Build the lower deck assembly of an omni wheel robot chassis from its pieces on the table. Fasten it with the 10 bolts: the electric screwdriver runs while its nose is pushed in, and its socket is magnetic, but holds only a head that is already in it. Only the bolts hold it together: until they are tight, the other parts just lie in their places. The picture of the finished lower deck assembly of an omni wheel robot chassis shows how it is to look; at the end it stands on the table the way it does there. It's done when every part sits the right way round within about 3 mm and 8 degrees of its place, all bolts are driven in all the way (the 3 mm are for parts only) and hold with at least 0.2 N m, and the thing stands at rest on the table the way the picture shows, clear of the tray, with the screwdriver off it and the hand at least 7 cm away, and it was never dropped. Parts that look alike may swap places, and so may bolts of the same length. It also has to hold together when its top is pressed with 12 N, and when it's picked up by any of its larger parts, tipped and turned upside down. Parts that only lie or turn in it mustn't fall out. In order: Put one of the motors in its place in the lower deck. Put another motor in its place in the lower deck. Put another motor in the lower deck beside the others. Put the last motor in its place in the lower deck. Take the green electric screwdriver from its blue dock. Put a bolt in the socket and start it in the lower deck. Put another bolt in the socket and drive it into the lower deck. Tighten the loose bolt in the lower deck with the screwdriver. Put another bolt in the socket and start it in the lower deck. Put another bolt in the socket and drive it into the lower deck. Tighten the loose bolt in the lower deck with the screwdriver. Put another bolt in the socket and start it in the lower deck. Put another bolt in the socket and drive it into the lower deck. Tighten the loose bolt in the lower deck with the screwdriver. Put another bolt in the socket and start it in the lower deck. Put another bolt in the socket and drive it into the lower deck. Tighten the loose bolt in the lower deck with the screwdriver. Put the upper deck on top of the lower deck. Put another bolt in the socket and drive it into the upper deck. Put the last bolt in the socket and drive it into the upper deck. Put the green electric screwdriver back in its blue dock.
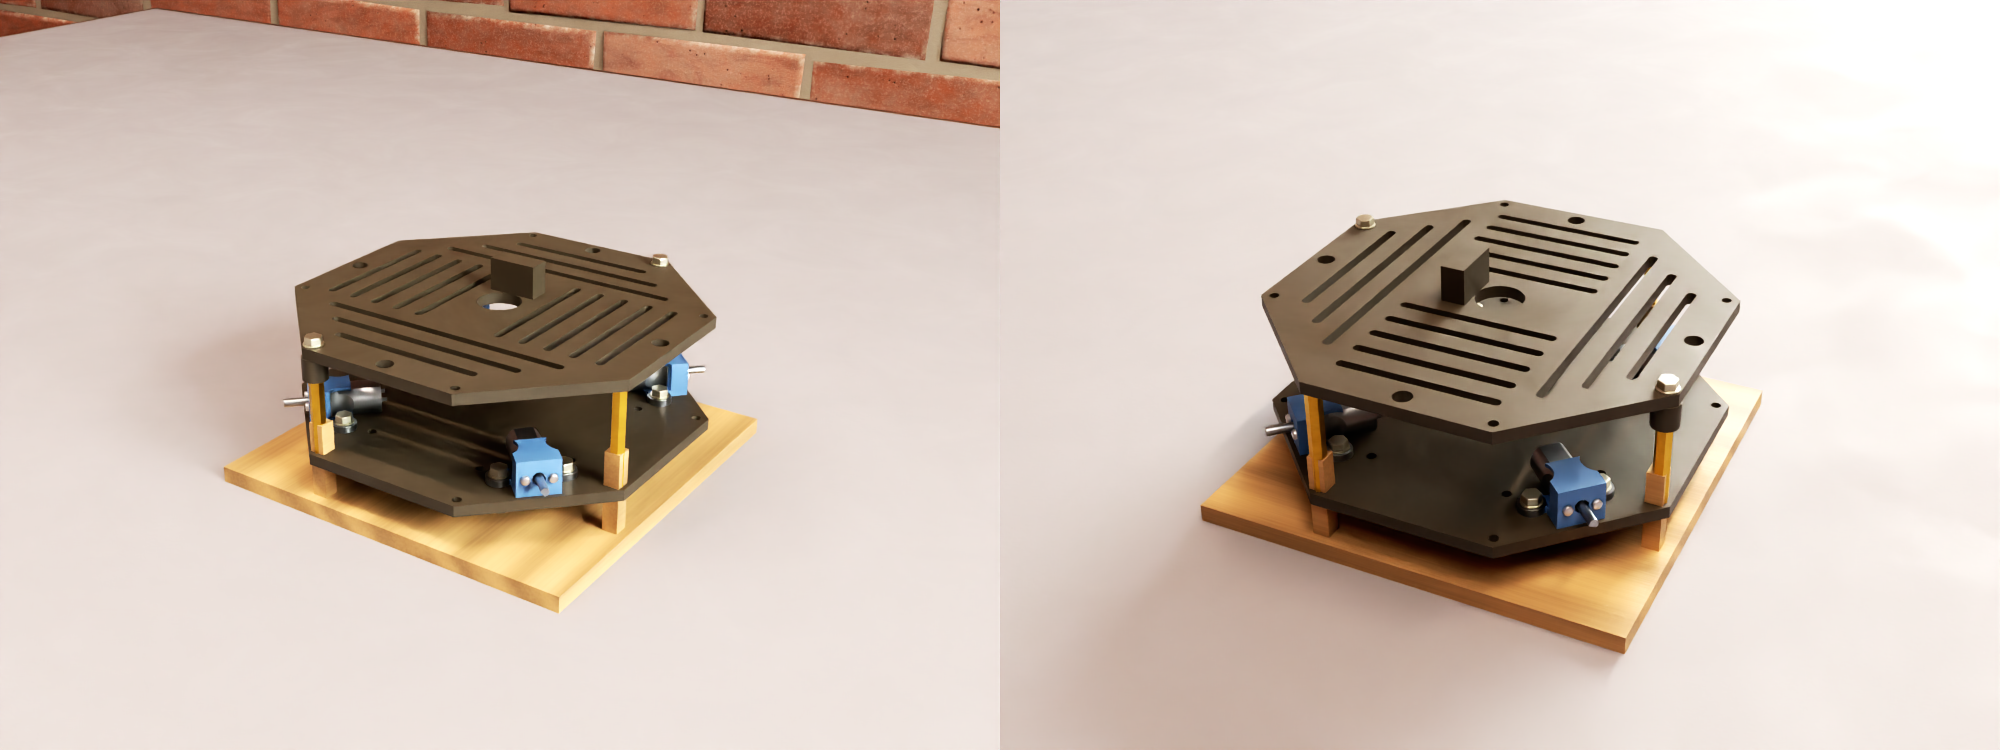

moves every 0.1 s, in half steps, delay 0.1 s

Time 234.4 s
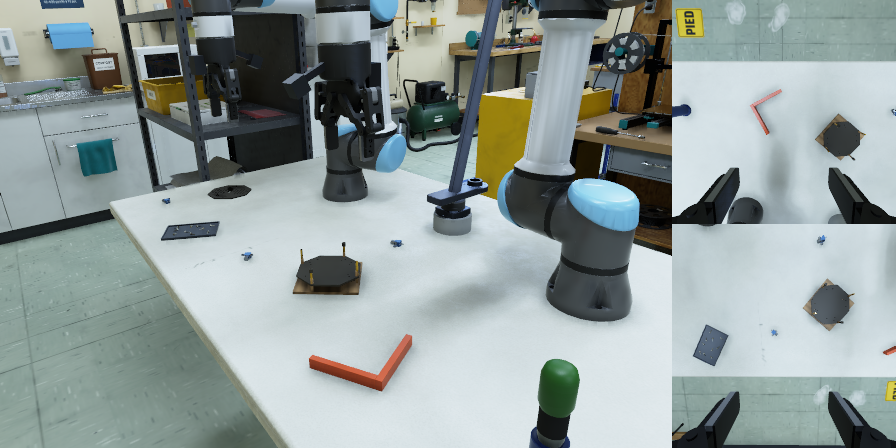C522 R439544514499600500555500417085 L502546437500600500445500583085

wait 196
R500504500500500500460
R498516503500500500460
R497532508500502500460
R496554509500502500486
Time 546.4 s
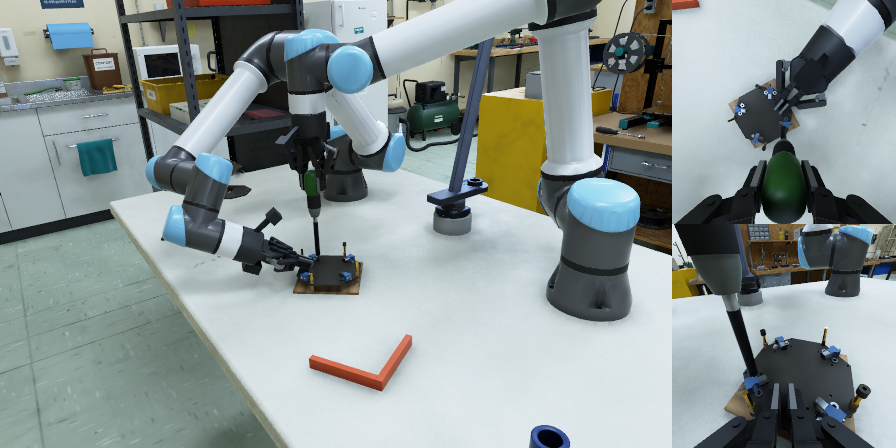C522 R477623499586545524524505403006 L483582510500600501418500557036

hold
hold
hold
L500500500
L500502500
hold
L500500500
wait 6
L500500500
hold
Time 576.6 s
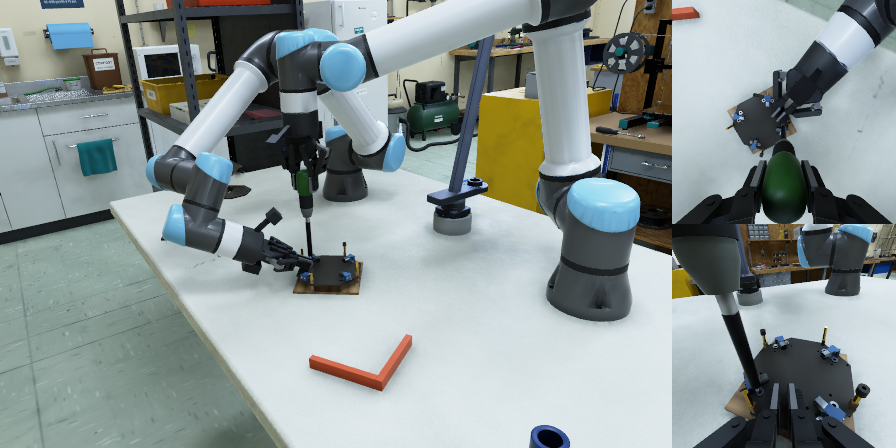C522 R477623498586546523524505403007 L479580507500600500418499557036

hold
L500498500
hold
hold
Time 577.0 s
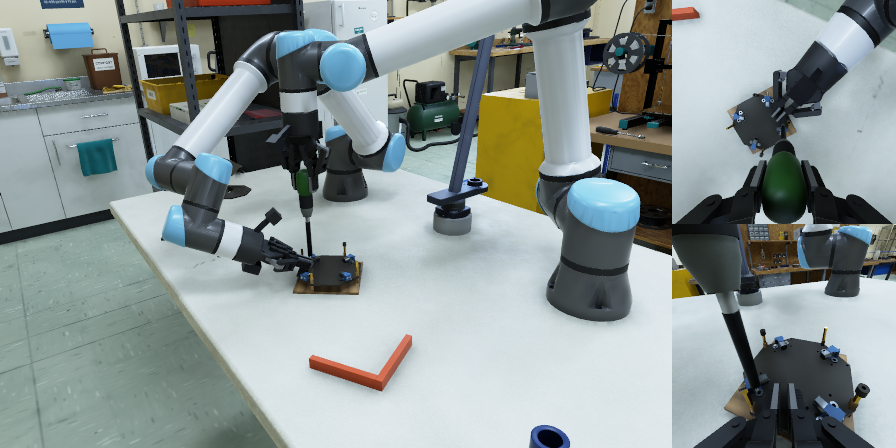C522 R477623498586545523524504403007 L479580507500600500418499557036

hold
hold
hold
hold
hold
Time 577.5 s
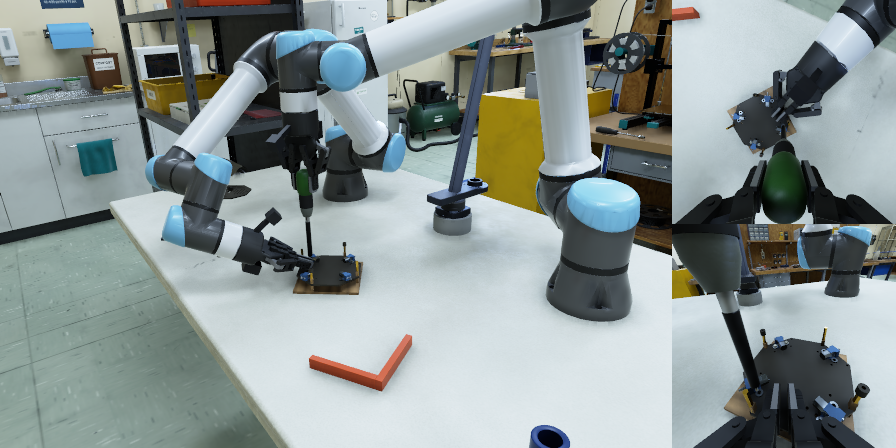C522 R477623498586545523524504403007 L479580507500600500418499557036

hold
hold
hold
hold
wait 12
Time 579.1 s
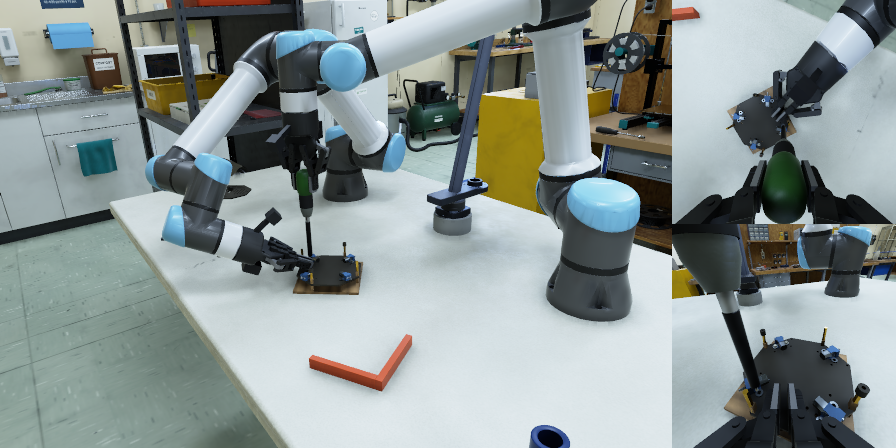C522 R477623498586545523524504403007 L479580507500600500418499557036

L501500498
L501502496
L500502497
L500502500
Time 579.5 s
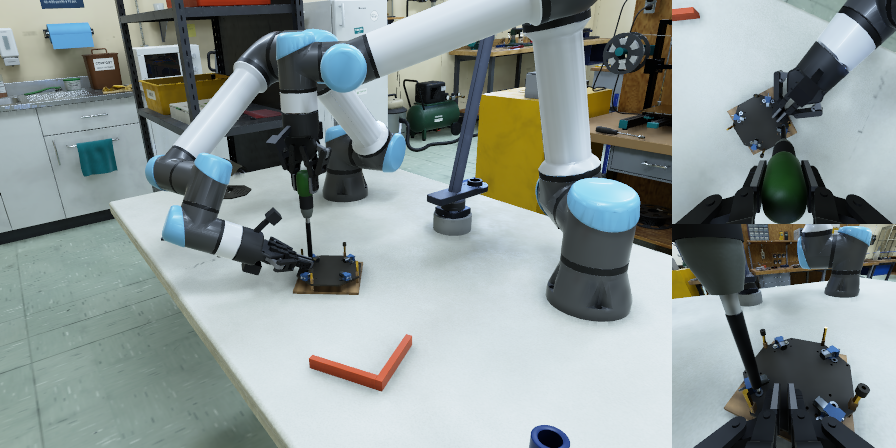C522 R477623498586545523524504403007 L479581506500600500418499557036

L500504500
L500504500
L500502500
hold
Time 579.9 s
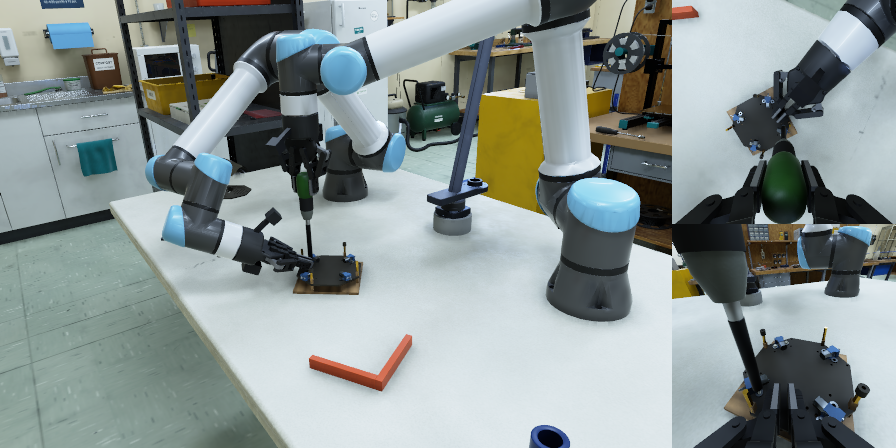C522 R477623498586545523524504403007 L479582507500600500418499557036

hold
hold
hold
hold
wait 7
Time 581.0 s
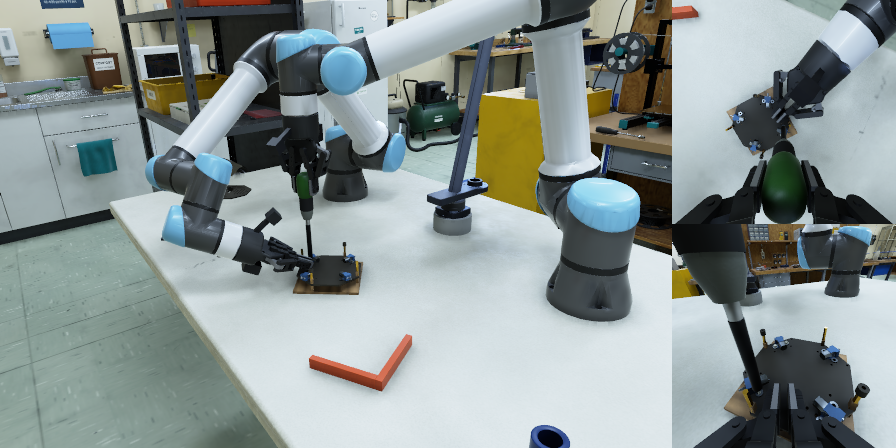C522 R477623498586545523524504403007 L479582507500600500418499557036

hold
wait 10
L500500500
L499500502
hold
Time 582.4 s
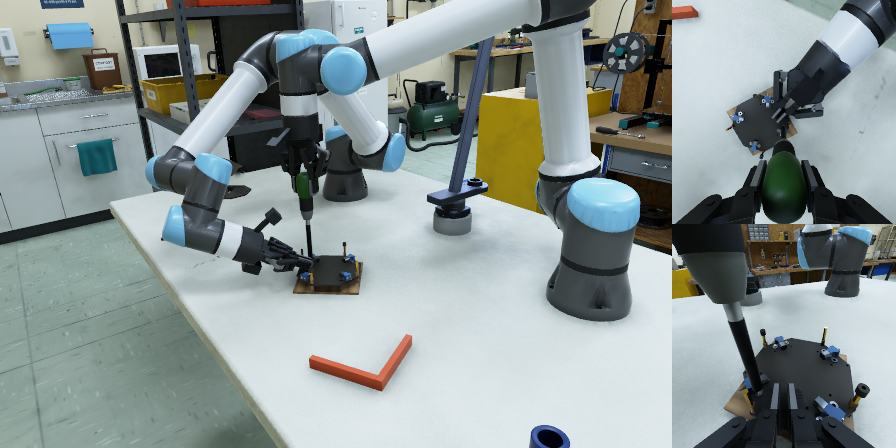C522 R477623498586545523524504403007 L479582507500600500418499557036

L500500500
hold
L500500500
L500500500
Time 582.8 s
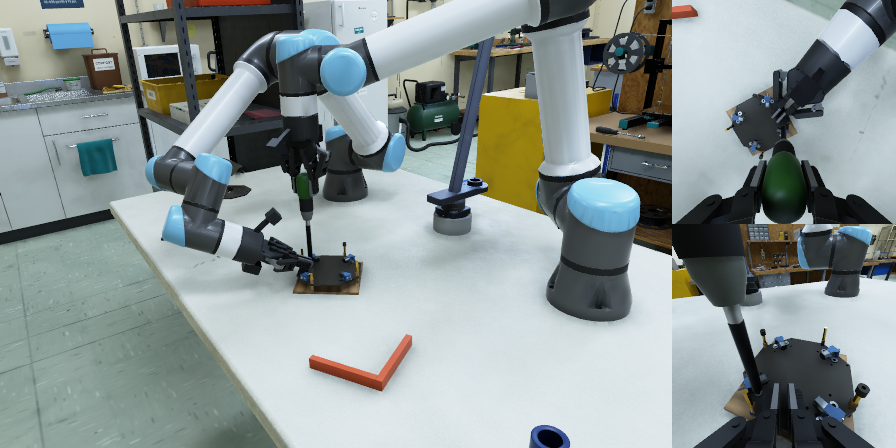C522 R477623498586545523524504403007 L479582507500600500418499557036

hold
hold
hold
hold
hold
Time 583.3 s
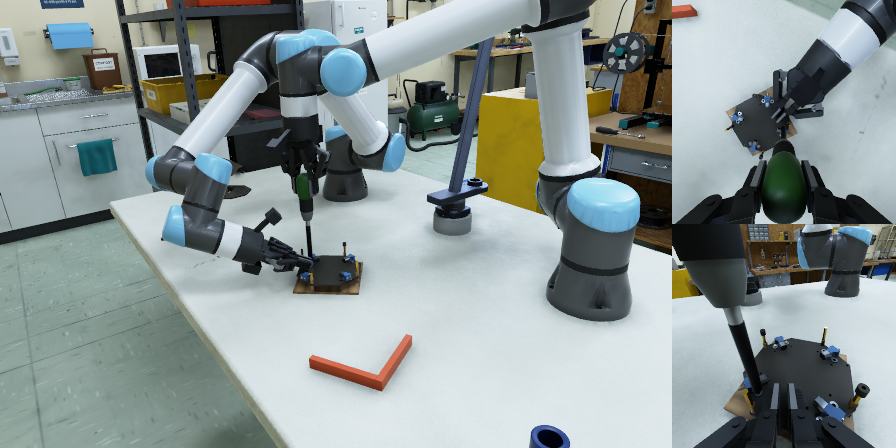C522 R477623498586545523524504403007 L479582507500600500418499557036

hold
L500500500
hold
L500502500
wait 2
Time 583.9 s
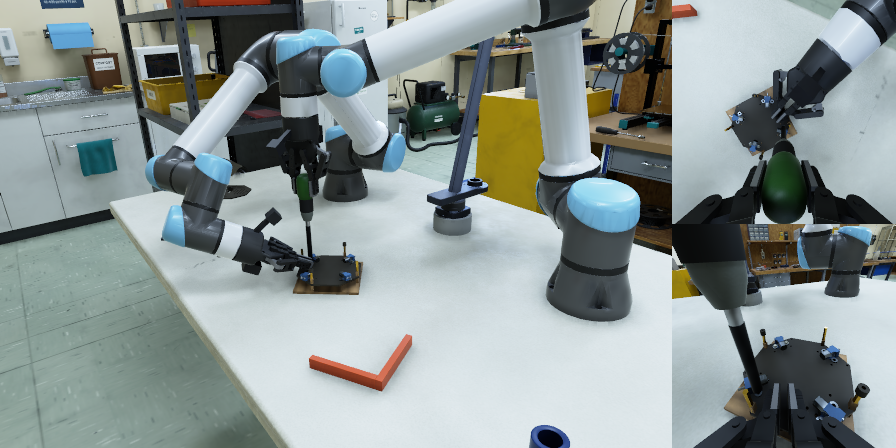C522 R477623498586545523524504403007 L479583507499600500418499557036

hold
hold
hold
hold
hold
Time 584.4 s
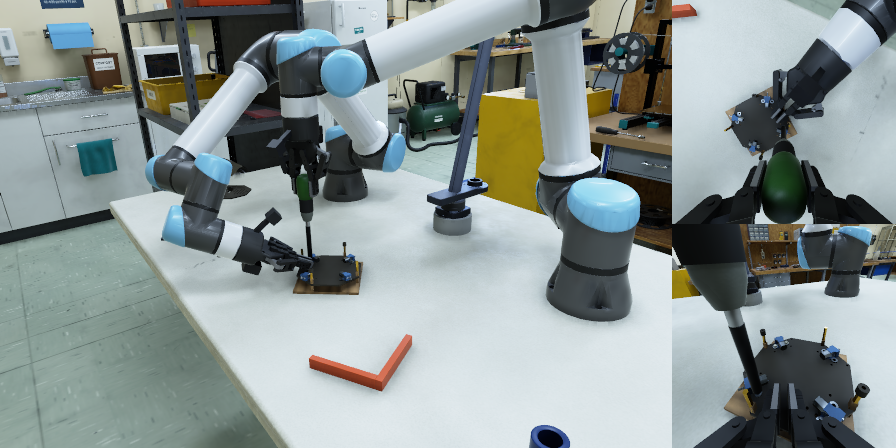C522 R477623498586545523524504403007 L479583507499600500418499557036

hold
L500502500
L500508500
L500512500
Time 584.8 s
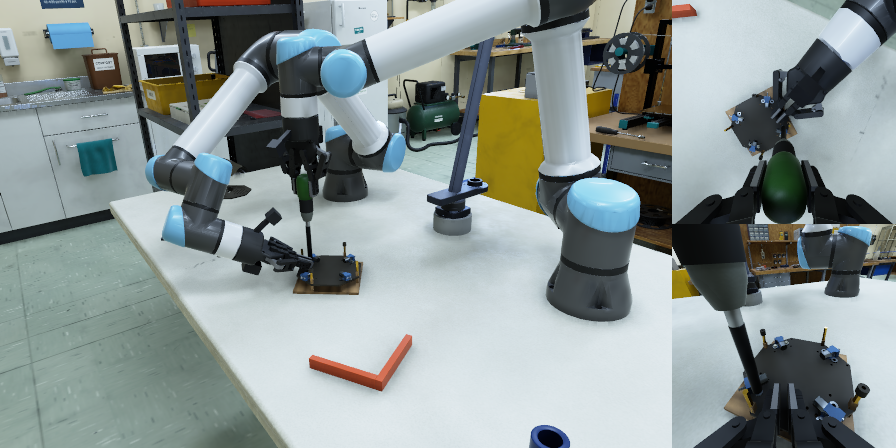C522 R477623498586545523524504403007 L479583507500600500418499557036

L500510500
L500508500
hold
hold
